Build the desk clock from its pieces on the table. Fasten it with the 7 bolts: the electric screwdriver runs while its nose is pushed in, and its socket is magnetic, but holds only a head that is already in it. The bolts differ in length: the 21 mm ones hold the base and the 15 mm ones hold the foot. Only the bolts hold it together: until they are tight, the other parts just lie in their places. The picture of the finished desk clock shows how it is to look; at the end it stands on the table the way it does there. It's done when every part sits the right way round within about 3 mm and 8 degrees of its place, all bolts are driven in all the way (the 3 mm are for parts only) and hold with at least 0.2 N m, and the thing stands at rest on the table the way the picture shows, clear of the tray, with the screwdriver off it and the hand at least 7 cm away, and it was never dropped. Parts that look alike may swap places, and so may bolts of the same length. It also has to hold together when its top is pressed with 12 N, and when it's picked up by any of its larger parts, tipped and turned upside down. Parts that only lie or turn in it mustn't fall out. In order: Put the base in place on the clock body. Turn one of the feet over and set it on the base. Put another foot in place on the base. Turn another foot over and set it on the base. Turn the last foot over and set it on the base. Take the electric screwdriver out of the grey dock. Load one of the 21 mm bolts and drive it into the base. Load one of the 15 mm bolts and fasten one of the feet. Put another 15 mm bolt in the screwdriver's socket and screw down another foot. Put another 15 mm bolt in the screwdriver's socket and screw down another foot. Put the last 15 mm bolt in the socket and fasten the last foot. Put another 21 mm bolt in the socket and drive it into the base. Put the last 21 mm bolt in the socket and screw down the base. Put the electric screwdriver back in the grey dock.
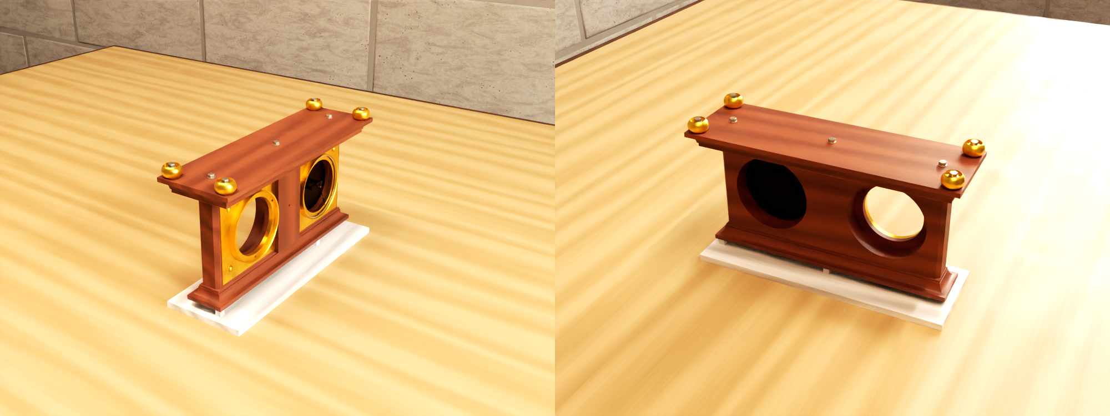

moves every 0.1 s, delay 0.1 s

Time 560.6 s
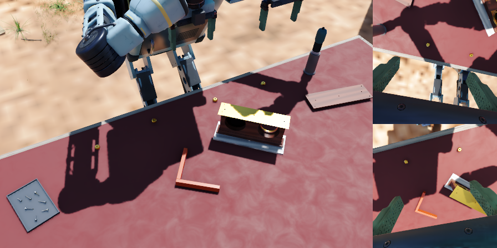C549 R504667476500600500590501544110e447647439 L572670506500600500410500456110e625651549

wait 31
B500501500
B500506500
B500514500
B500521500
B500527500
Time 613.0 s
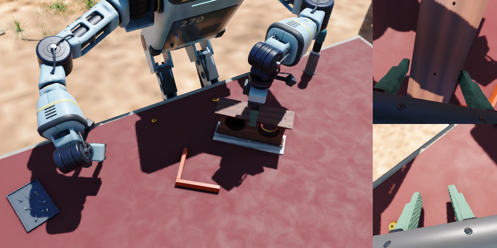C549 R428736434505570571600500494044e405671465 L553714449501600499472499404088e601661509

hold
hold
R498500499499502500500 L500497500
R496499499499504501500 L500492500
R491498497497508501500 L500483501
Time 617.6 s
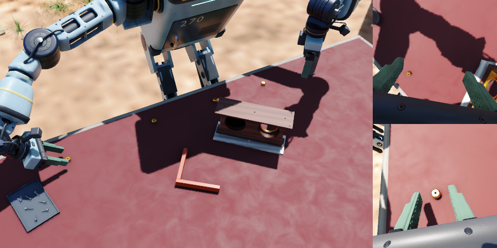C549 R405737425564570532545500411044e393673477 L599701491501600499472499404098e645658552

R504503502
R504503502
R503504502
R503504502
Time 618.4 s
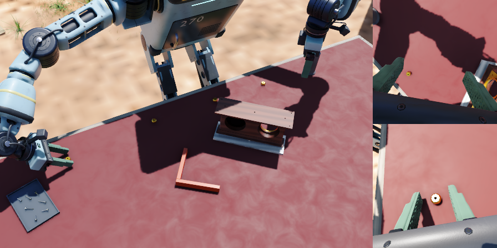C549 R408741427564570532545500411044e392673478 L599701491501600499472499404098e645658552

R500503500
R500503500
R500500500
hold
hold
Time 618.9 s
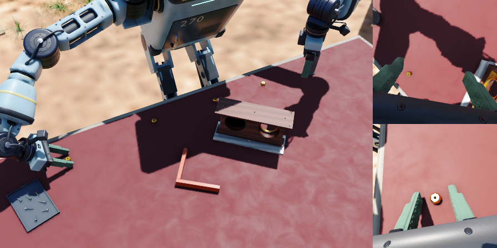C549 R408741427564570532545500411044e392673478 L599701491501600499472499404098e645658552

hold
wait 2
R500500500500500500460
R500500500500500500460
R500500500500500500464
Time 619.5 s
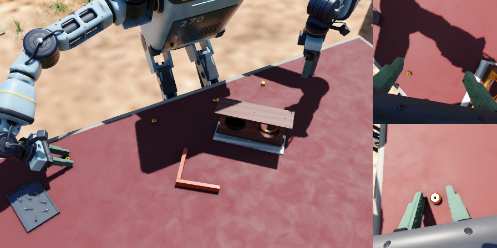C549 R408741427564570532545500411029e392673478 L599701491501600499472499404098e645658552

hold
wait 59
R500499500
R500495500 L499499499499503502500
R501489500 L498498498498507504500
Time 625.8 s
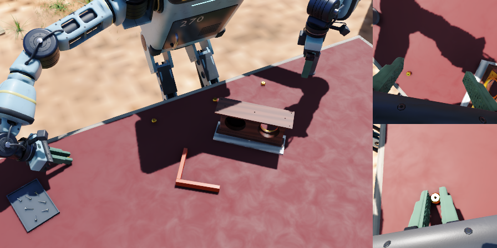C549 R408741427564570532545500411016e392673478 L599701491501600499472499404098e645658552

R507481499501502501500 L497496498495512507500
R516476498504505501500 L494494497493517510500
R528475498507507502500 L492492495489523512500
R538476497509510502500 L490490493486527513460
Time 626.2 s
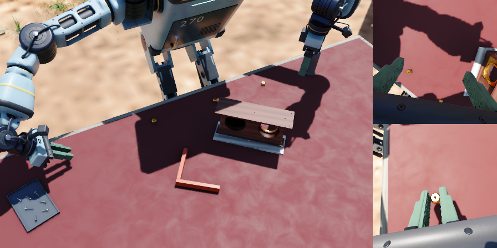C549 R411734426564570532542503409016e390670481 L597699490490599493456489411098e646660555

R544478497510511502500 L490488492483529513460
R546481498511512503500 L489487492481529513460
R546482499512512503500 L489486492479528512460e505510516
R546482500512512502500 L489485492477527511469
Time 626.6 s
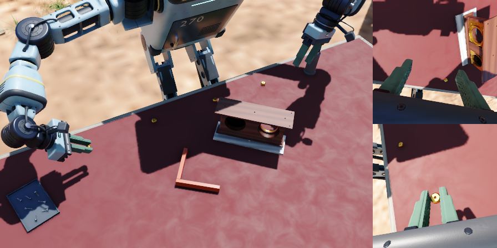C549 R430724425566568532526519405016e388667483 L593694487465591479429459443066e649665562

R547482501512512502500 L488483491476525510500
R547483502512512503500e504495494 L488482491474523509500
R546484503512512503500 L488482491473522508500
R547484505512512503500 L487480490472520507500
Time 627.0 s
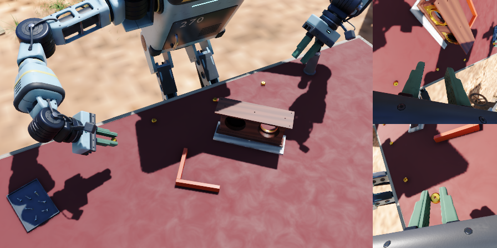C549 R450717426568566532508537407016e389667481 L588687483442574466424436492035e650670568

R546486507512511503500 L484478488472517506500
R547484507512511502500 L480475486474514505500
R547484507513512502500 L476477484484508503500
R546485508513512503500 L473480482
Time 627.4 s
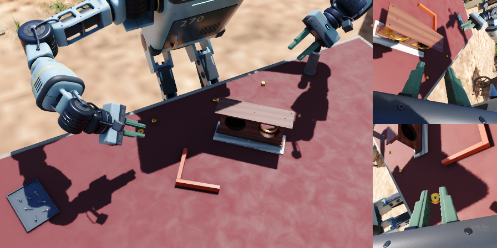C549 R471710429570563532491553416016e392666477 L581677478426552458433436538035e649676567

R545485508513511503500 L474491483499501500500
R546485509513511503500e514496485 L478503487
R546485510513511503500 L486507492
R545484512513511503500 L492505496
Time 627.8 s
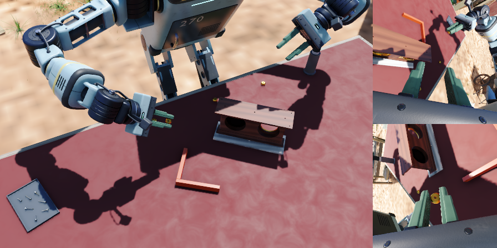C549 R491703433573561532474567431016e398666471 L570673470424550458435438544035e645677556

R544484513513511503500 L496502498
R545484513513511503500
R545485513514511503500
R545486514514511503500e523492484
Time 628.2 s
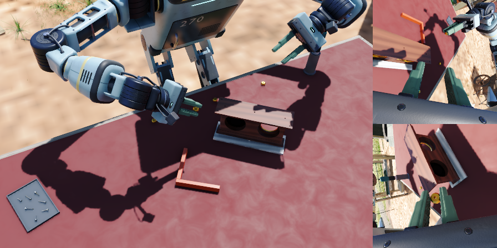C549 R511696438575558532460577451016e406665464 L567674469424549458435438544035e645677554

R544486516514511503500
R542485517514511503500
R542485518514511503500
R542485519514511503500
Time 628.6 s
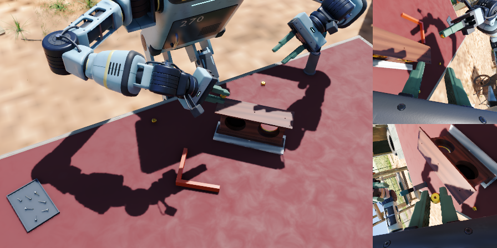C549 R530690445577556531450583476016e417661457 L567674469424549458435438544035e645677554

R541485521515510503500e528483489
R540485521515510503500
R536487520514510502500
R531490519513509502500
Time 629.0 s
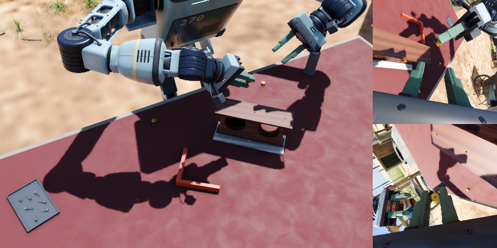C549 R549683454579553531444583502016e430654452 L567674469424549458435438544035e645676554

R525490517510507502500 L500500500
R519492514508505502500
R512495510506503501500
R507496506504502500500
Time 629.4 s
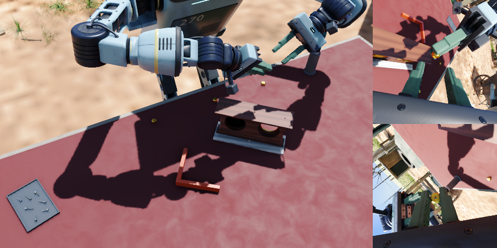C549 R560679462581551531442579522016e439648450 L568674469424549458435438544035e645677554

hold
hold
R500500500
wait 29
L498501499
L494504497
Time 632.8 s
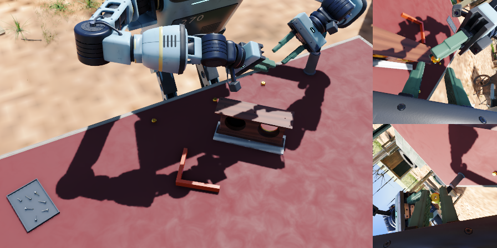C549 R562678463581550531442578526016e440647450 L567674469424549458435438544035e645677554

L491507495
L488508493
L488508494
L491506495
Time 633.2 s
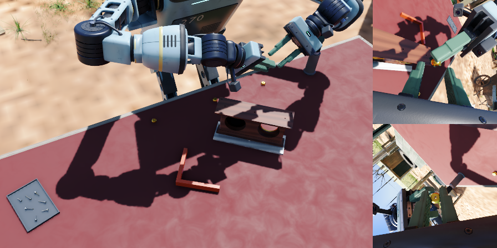C549 R562678463581550531442578526016e440647450 L564677467424549458435438544035e643678552

L493504497
L496503497
L497502498
L497501499
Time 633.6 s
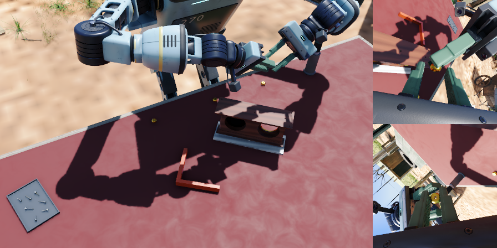C549 R562678463581550531442578526016e440647450 L561679465424550458435438544035e642679549

L498501500
hold
L500500500500500500466
hold
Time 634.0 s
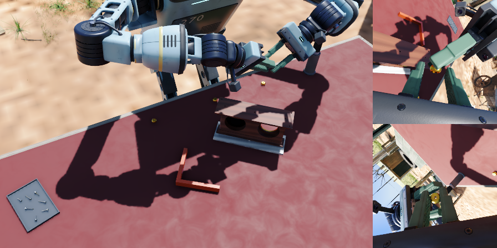C549 R562678463581550531442578526016e440647450 L560679465424549458435438544035e641679549

hold
hold
hold
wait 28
R500500500500500501515
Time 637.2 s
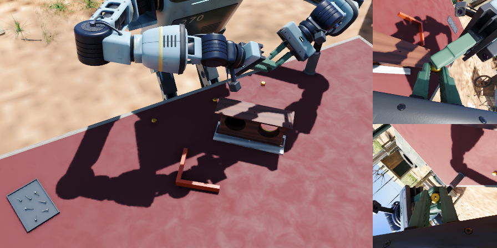C549 R562678463581550531443578526016e440647450 L560679465424549458435438544017e641679549

hold
hold
hold
L501500500
R496497498 L505497502
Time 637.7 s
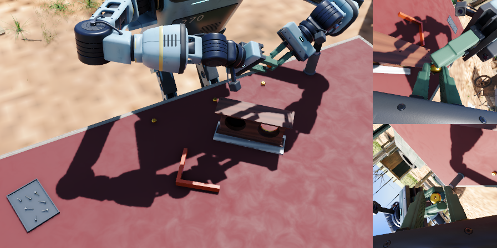C549 R562678463581550531442577526031e441647450 L560679465424549458435438544017e641679549

R490494496 L509495504502499501500
R481491494498499500500 L514494505507496503500
R474490492496497499512 L519496503513492505500
R469497492490490499500 L520501500520488508500
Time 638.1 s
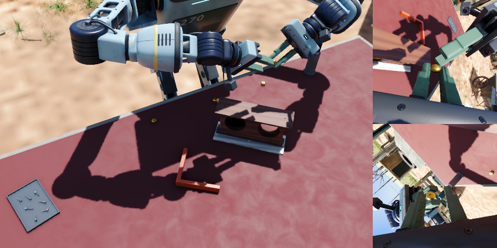C549 R557676462580551531442578524031e436647451 L564677467424550458435434539017e643678551

R466506494484484499500 L520505497525484510500e505490506
R467512495481481499500 L518508495527482510500
R468515496480479498500 L517510493528481510500
R469517497480478497500 L516511492528481510500
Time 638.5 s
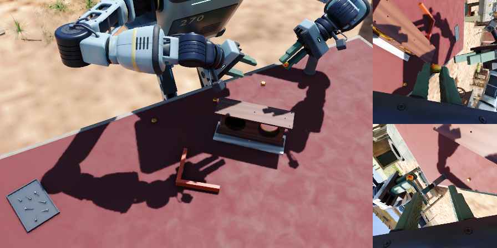C549 R543677459575556535441581495043e427652454 L572679466426554459441419498017e645674554

R470518498480477497500 L515512492528481510500
R471519498481476496500e489508505 L515512491528479510500
R471520497483476495500 L514513491528479510500
R471520498484475495500 L513514491527479509500
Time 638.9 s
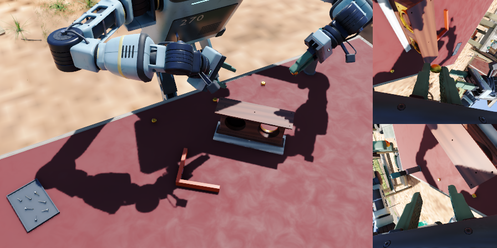C549 R530685457565564542455576453043e420657456 L579684462429559462463423448017e644672553

R471522498484474495500 L513517491527478509500
R472520498485474494500 L513513490526477509500
R472521498487474493500 L512513490526478509500
R472521498487474493500 L510515490526477508500
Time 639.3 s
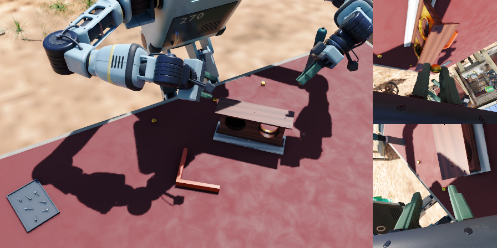C549 R517694456553569549486564424043e416661458 L585690458432564464496449414017e643670550

R473521498488474492500 L508516490525477507500
R473520499490473492500 L506516490522479507500
R472520500491472491500 L503516491518482506500e497497490
R472521500491472490500e494505503 L497517492513487504500
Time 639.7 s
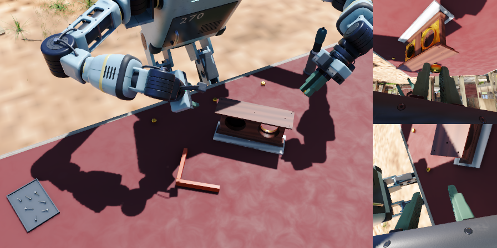C549 R505703456541572555526549417043e413666460 L589697454436569467531485406017e641668546

R472521500492473490500 L493514492508492502500
R473519500493473490500 L492509494
R472523501495472490500 L494509497501499500500
R473522501496472488500
